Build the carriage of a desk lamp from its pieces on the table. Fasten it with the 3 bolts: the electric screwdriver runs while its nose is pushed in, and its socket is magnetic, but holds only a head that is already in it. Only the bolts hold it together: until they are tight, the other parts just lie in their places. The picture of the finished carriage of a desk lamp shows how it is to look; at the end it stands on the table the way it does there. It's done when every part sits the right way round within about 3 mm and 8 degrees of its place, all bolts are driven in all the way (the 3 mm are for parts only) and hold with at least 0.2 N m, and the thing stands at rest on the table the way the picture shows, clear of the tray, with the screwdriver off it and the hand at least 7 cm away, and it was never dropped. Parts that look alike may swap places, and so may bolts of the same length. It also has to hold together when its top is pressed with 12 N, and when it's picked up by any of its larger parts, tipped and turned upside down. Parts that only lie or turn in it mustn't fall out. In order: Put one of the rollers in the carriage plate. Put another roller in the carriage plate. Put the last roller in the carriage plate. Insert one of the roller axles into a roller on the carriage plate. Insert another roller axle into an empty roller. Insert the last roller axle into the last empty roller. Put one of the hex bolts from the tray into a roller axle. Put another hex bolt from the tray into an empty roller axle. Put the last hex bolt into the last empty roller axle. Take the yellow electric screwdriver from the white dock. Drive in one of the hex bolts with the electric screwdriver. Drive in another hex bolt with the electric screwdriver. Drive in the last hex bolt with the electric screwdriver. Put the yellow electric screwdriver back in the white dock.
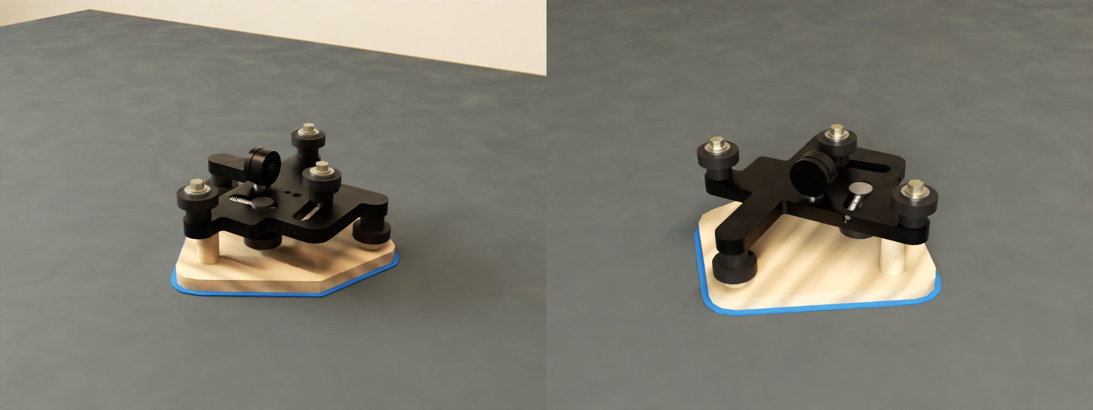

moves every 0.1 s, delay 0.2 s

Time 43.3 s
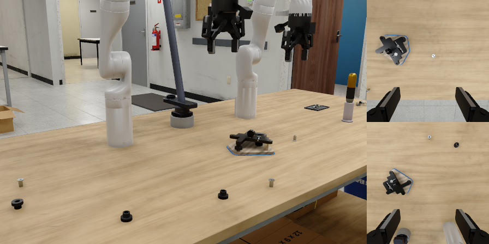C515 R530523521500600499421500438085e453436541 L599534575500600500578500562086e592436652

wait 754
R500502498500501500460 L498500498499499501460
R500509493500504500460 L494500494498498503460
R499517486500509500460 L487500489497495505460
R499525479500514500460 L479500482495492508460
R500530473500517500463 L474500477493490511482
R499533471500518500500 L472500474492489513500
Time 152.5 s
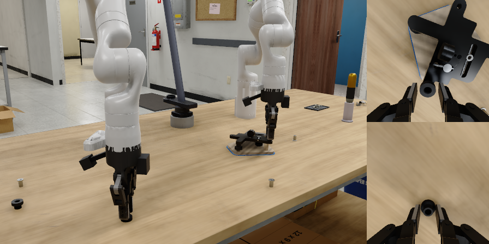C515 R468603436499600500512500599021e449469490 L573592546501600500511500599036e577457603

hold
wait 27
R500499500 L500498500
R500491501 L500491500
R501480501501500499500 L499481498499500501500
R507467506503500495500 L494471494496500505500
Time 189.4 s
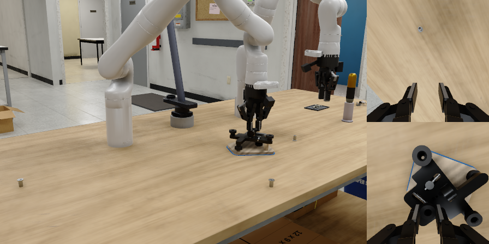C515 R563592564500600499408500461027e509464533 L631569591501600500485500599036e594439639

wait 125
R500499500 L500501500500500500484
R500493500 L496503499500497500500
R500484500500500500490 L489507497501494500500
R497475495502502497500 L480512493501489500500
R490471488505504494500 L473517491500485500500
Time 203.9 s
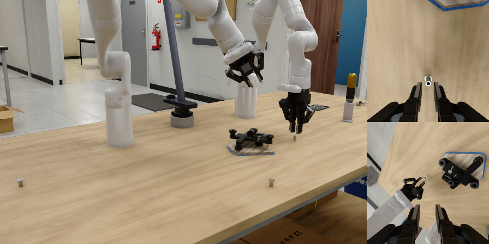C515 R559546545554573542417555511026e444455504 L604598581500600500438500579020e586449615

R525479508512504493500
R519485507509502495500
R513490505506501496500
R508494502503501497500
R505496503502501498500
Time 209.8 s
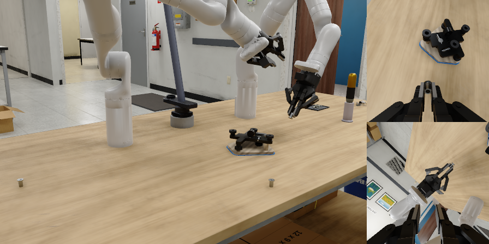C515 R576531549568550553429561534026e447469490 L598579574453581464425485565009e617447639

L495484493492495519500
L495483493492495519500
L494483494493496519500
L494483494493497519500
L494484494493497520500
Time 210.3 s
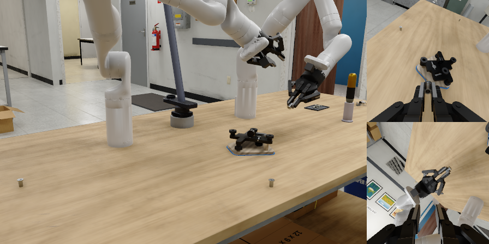C515 R576531549568550553429561534026e447469490 L596570570435557449426470561009e633455645

L495483494494497520500
L496483494494497520500e530531501
L496483494494498519500
L495484494494498519500
L495484494494499520500
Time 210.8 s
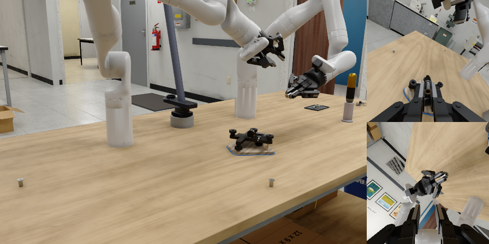C515 R576531549568550553429561534026e447469490 L593561567423526441437453562009e649468648

L495484494494500520500
L496484494494500519500
L495482493494500519500
L495482494494501519500
L495483495494501519500
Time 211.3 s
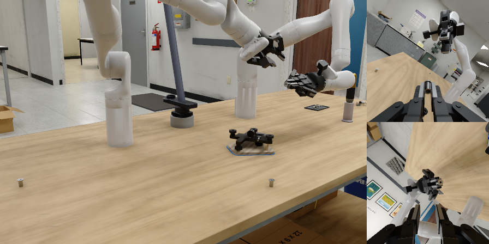C515 R576531549568550553429561534026e447469490 L590551563421491439455441567009e662487647

L496484495494502519500
L496484495494502518500
L495485494495502515500
L493486493496502512500
L492489493497501508500
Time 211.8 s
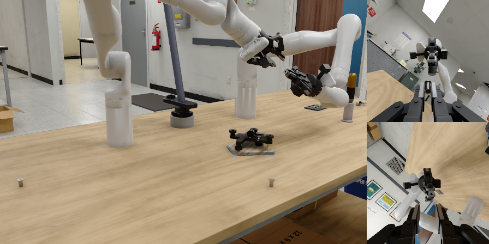C515 R576531549568550553429561534026e447469490 L588542561428459444478437575009e670508642

L492493494498500505500
L493495495
L495496497
hold
hold
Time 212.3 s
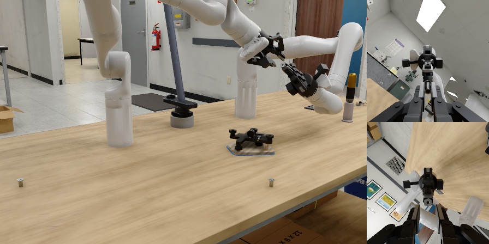C515 R576531549568550553429561534026e447469490 L584538557432449447486439578009e670517637

hold
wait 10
R503502503
R507505506
R509506508
R508505504
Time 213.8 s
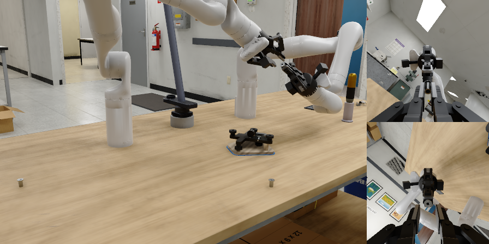C515 R576531550568550553429561534026e448469490 L584537557432449447485439578009e670516637

R505503504
R503502502
hold
hold
R500500500499500500474
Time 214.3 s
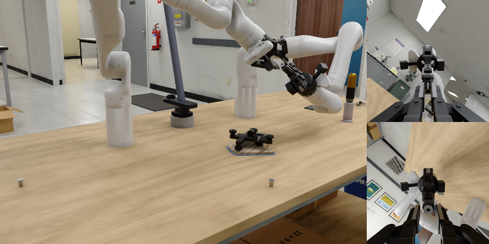C515 R579534553568550553429561534026e452469490 L584537557432449447485439578009e670516637

hold
R500500500
hold
hold
hold
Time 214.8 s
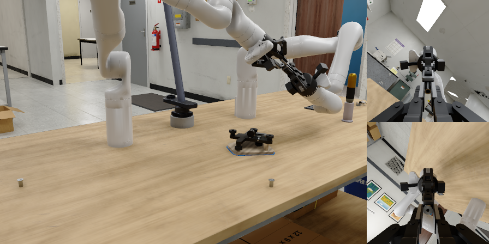C515 R580534553568551553428561533015e453469490 L584537557432449447485439578009e670516637

hold
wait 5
L500500500500501500514
L500500500500500500511
L500500500500500500500
hold
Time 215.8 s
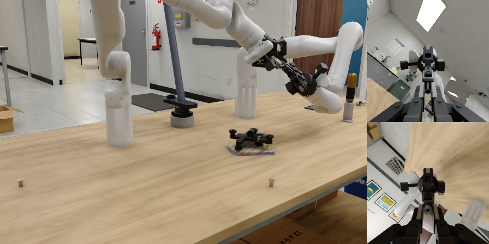C515 R580534553568551553429561534015e452469490 L584537557432449447486439578009e670516636

hold
hold
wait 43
L505504504
L512508509
L520512514503500496500
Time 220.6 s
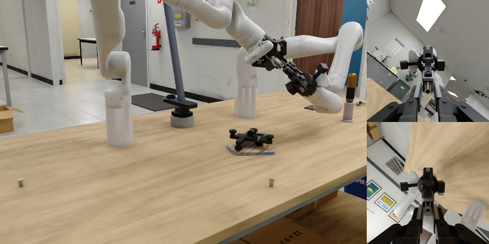C515 R580534553568551553429562533015e452469490 L584537557432449447486439578021e670516636

L523513516506500491500
R496499497500500501500 L524513516508499486500
R491498495499500502500 L523512516509499484500
R489503496497500505500 L522509516509500483500
R489512501494499508500 L521509515510500483500
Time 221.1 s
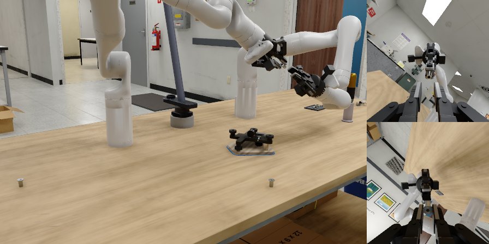C515 R579534552568551553428561533015e452469490 L594543564427462443478435573021e671507647

R490522504491499511500 L521509515510500483500
R491527507489500514500 L521509516510500483500
R491529510488500515500 L521509515510500483500e473457508
R492528510488500515500 L520509514510500483500
R492529510488501515500 L520509515509501483500
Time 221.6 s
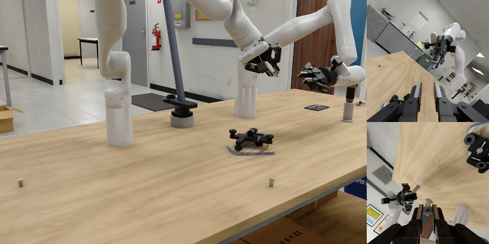C515 R573542553558567546419552526015e455457502 L606549573421497439456433560021e661482657

R492529510487501515500 L521509516510501483500
R491530510487500515500 L521509516510501483500
R492529510487500515500 L521509515510501483500
R492528510487500515500 L521509515510501483500
R492528510487500515500 L522509515510502483500
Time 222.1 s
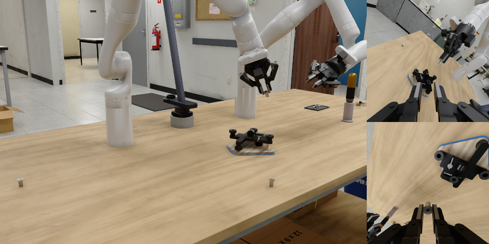C515 R569558558536589529407533517015e472447524 L617553582425532442436440548021e646463660

R492529509488500515500 L523509515510502483500
R491530510489500515500 L522508515511502483500
R493528508490500512500 L522508515511502484500
R494525506492500509500 L522508515511501484500
R496520504495500506500 L522509515511502483500
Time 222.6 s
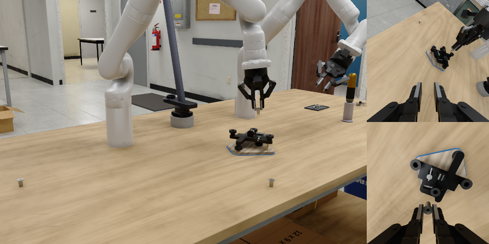C515 R564573563510599508401509512015e493450539 L629558590439563453421454540021e633451659

R498515503497500503500 L522508515511502483500
R499511502 L522508516511502484500
R500507501 L522507517511502483500
R500504499 L521508517511503483500
L521509517511503484500
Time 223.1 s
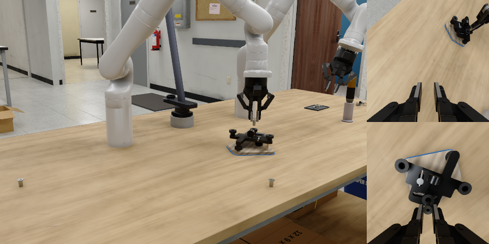C515 R563583565501600499401501512015e503455545 L641563599460586469411471535021e621445656

R500500500 L521508516512502484500
L521508515512502484500
L519506513510502486500
L515505511508502489500
L510504507506502492500
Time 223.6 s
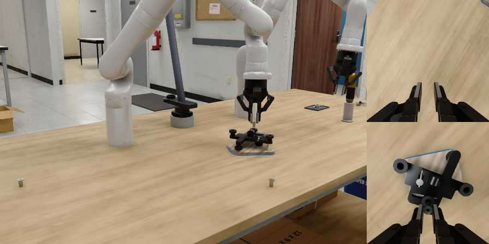C515 R563584565501600499401501512015e504455545 L653567608486599490407491535021e612441651

L506504505504501495500
L504502504503500497500
L502501502
L501500501501501499500
hold
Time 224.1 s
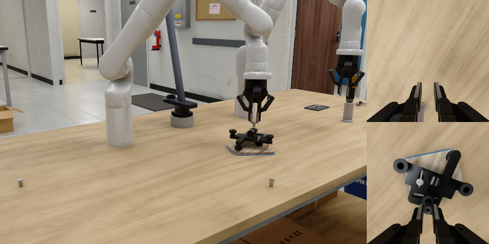C515 R563584565501600499401501512015e503455545 L658569612499600500407499536021e609441649

hold
hold
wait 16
R500502500
R500504500
R499505500
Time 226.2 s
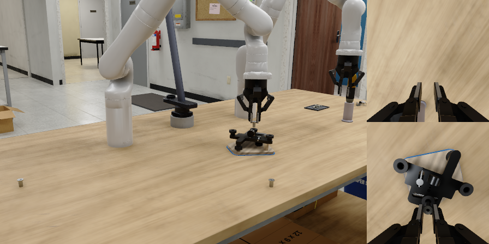C515 R563584565501600499401501512015e503455545 L659569612500600500407500537021e608441648

R500504500
R500503500
R500502500
R500502500
R500503500
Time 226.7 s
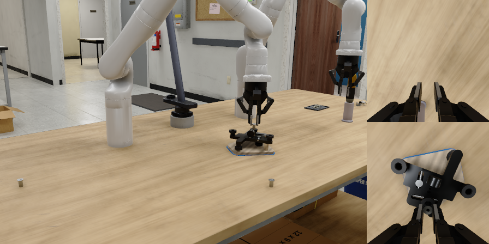C515 R562586565501600499401501512015e505456545 L659569612500600500407500537021e608441648

R500504500
R500504500
R500504500
R500504500
R500503500
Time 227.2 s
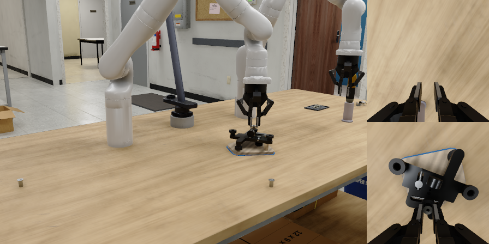C515 R562588565501600500401501512015e505457544 L659569612500600500407500537021e608441648

R500502500
R500501500
hold
hold
hold
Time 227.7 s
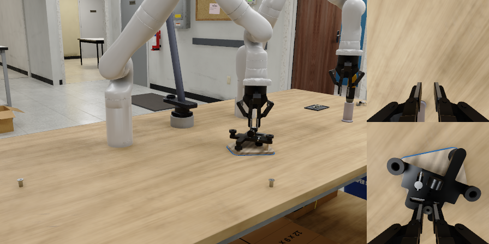C515 R563589565501600499401501512015e506457544 L659569612500600500407500537021e608441648

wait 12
R500500500500500500514
R500500500500500500511
hold
hold
hold
hold
hold
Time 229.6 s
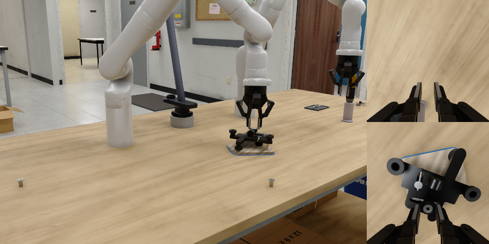C515 R563589565501600499401501512026e506457544 L659569612500600500407500537021e608441648

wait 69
R500497500
R500489500
R500484496
R500486485
R499491471
R498496457
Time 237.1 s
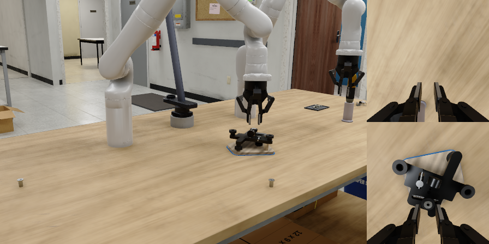C515 R562585563501600499401501511026e504455544 L659569612500600500407500537021e608441648

R497502449
R497506445
R498507445
R499507444500500501500
R498508444
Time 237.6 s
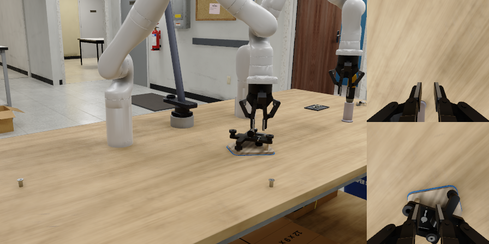C515 R562584538501600499401501512026e499456533 L659569612500600500407500537021e608441648

R498506445
R497506445
R498506445
R498507444
R498508444
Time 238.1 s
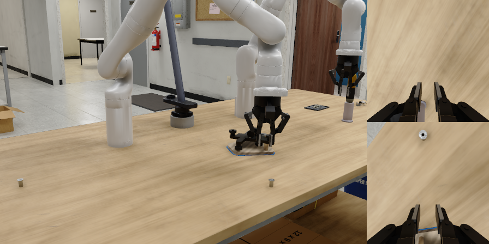C515 R561588508500600500401500511026e496463517 L659569612500600500407500537021e608441648

R498508449
R497509459
R498510471
R499510482
R499509492
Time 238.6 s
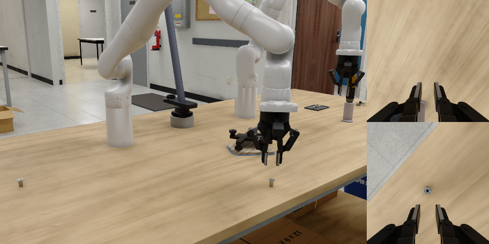C515 R560592482500600500401500512026e494473504 L659569612500600500407500537021e608441648

R500507497
R500505500
hold
hold
hold
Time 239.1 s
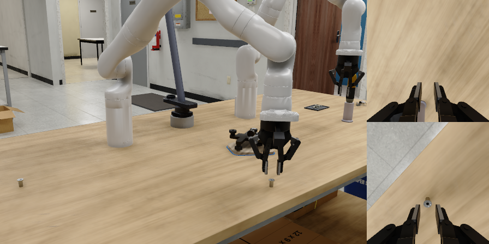C515 R560596479500600500401500512026e495477501 L659569612500600500407500537021e608441648

hold
R500500500
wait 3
R500502500
R500508500
R500512501
R500511501
R501507500
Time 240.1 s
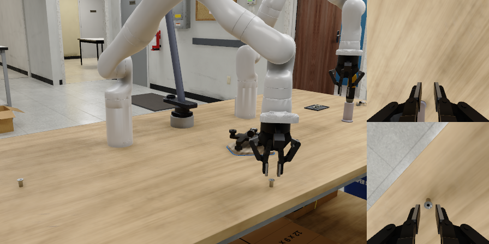C515 R560598479500600500401500512026e495477501 L659569612500600500407500537021e608441648

R499506499
R499504500
hold
hold
R500500500500500500474
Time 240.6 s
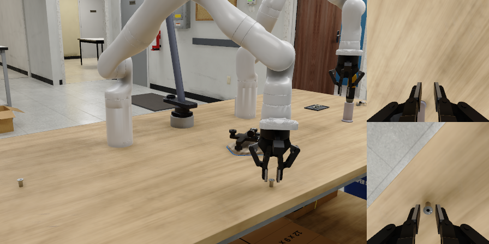C515 R560602479500600499401500512026e496479500 L659569612500600500407500537021e608441648

hold
hold
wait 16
R500498500
R499491500
R500483503500499500500
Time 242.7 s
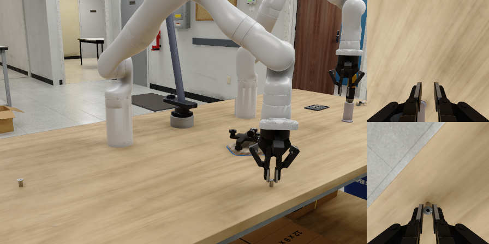C515 R560602479500600499401500512015e496479500 L659569612500600500407500537021e608441648

R503480511500496500500
R505482523500492500500
R509483536500488500500
R511484545500485500500
R511486550500483501500
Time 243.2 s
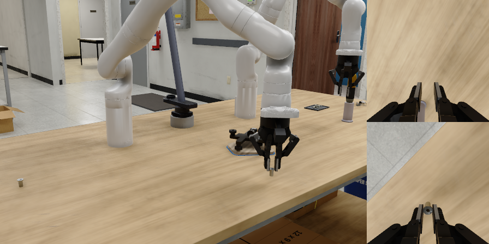C515 R560594484500600500400500506015e495474503 L659569612500600500407500537021e608441648

R509488550500482501500
R510489551500483500500
R511490552501483500500
R512489553501483500500
R510489551500483500500
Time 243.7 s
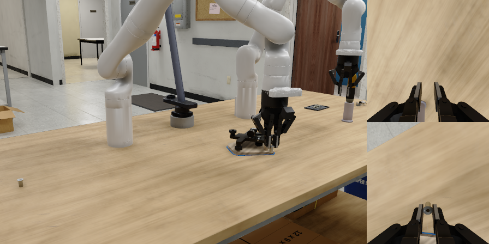C515 R566587510500600499403500475015e497467514 L659569612500600500407500537021e609441648

R511489549500483500500
R509492545500484500500
R507495536500488500500
R505500527501491500500
R504505516501495500500
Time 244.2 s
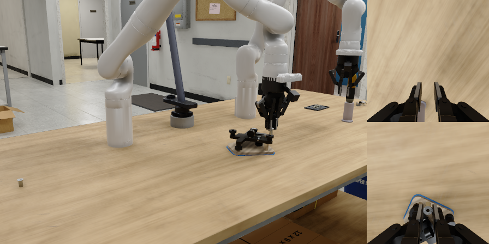C515 R571581537500600500416500446015e503464524 L659569612500600500407500537021e608441648

R502508509500497500500
R501507503500499500500
R500505501
hold
hold
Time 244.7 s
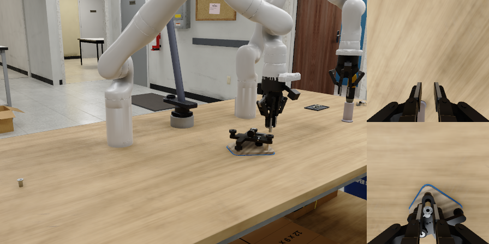C515 R573583546500600500421500438015e506465526 L659569612500600500407500537021e608441648

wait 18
R500502500
R500504500
R500505500
R500503501
R500502501
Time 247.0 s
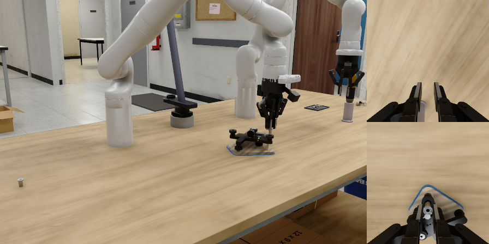C515 R573585546500600500421500438015e507466526 L659569612500600500407500537021e608441648

R499502500
R499503500
R500503500
R500504500
R501504500
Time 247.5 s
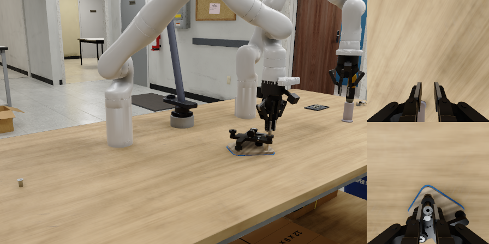C515 R573586546500600500421500438015e507466526 L659569612500600500407500537021e608441648

R500505500
R500504500
R500504500
R501503500
hold
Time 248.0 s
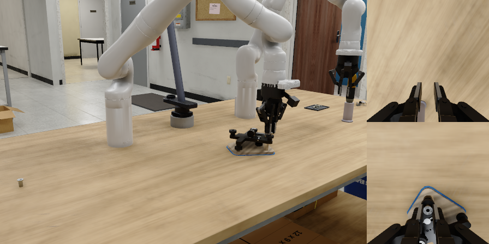C515 R573589546500600500421500438015e508468526 L659569612500600500407500537021e608441648

hold
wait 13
R500500500500500500514
R500500500500500500511
hold
hold
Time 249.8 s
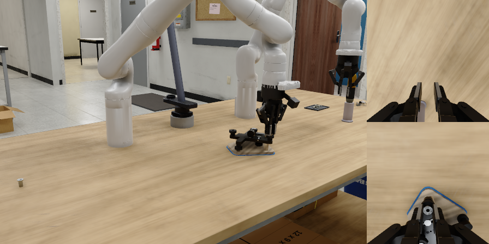C515 R573589546500600500421500438015e509468526 L659569612500600500407500537021e608441648

hold
hold
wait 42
R500495500
R500486500
R495477497500502500500
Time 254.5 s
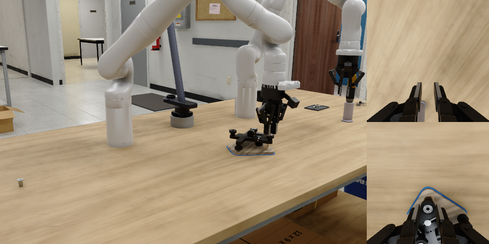C515 R573589546500600500421500438026e509468526 L659569612500600500407500537021e608441648

R484474490500505500500
R470477481500509500500
R459484473500512500500e460473498
R453492470500514500500
R452497469500515500500
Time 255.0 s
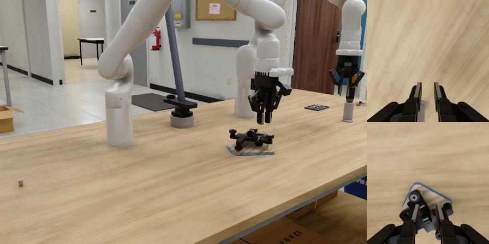C515 R564578540501600500416500446026e499460526 L659569612500600500407500537021e609441648

R452500470501515500500
R452503469501515501500
R453504469500515501500
R453504471500515500500
R453504473500515500500
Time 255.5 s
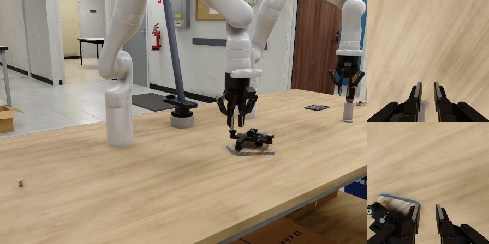C515 R538577523500600500404500472026e478449524 L659569612500600500407500537021e609441648

R451505473500515500500
R451506474500515500500
R450506475500515501500
R450505477500515501500
R449505478500515500500
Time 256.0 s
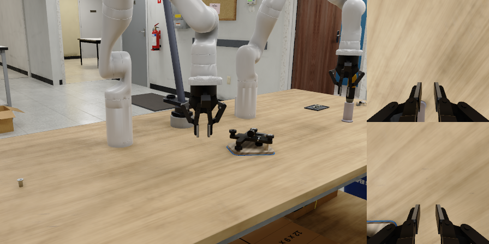C515 R512580508500600500400500500026e461444525 L659569612500600500407500537021e609441648

R448504479500515500500
R447504479500515500500
R447504480500516500500
R446504482500516500500
R447505483500515500500
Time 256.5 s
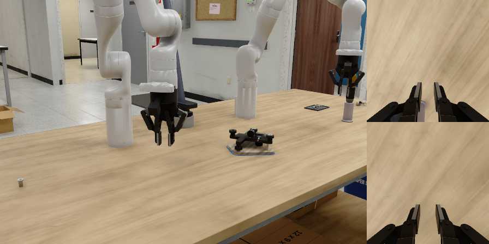C515 R484583496500600500404500528026e446441527 L659569612500600500407500537021e609441648

R445507485500515501500
R446506485500515501500
R447504485500515500500
R447504486500515500500
R446504489500515501500
